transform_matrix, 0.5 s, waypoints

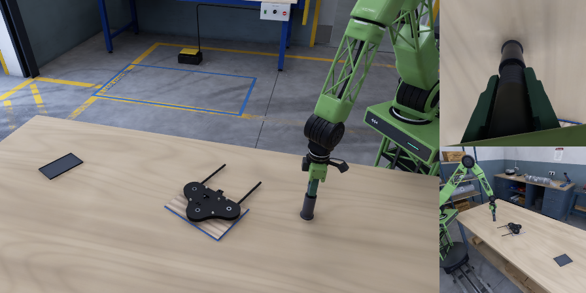R 709 182 116, 0 1 -100, 55 83 1, 30. Base. Camera 1352 837 923, -34 -74 -59, -91 42 0
matrix: -0.834 0.552 0.005 0.709 0.552 0.834 0.007 0.182 0.000 0.008 -1.000 0.116; gripper: 0.030
base: 0.000 0.000 0.000

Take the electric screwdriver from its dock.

matrix: -0.834 0.551 0.001 0.707 0.551 0.834 0.004 0.181 0.001 0.004 -1.000 0.141; gripper: 0.015
